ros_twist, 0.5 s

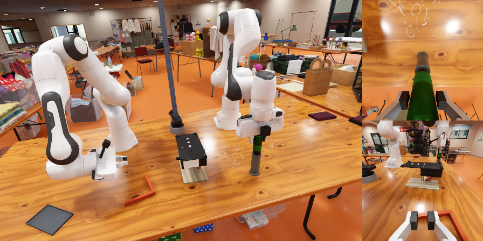R 432 -323 139, -8 99 -14, 100 8 0, 14. L 539 250 181, 0 0 -100, 0 100 0, 41. Camera 1190 -217 651, -88 19 -43, 24 97 -7

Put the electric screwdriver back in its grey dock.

right_twist: {linear: {x: 0.000, y: 0.000, z: 0.000}, angular: {x: 0.00, y: 0.00, z: 0.00}}
right_gripper: {position: 0.014}
left_twist: {linear: {x: 0.000, y: 0.000, z: 0.012}, angular: {x: 0.00, y: 0.00, z: 0.00}}
left_gripper: {position: 0.060}
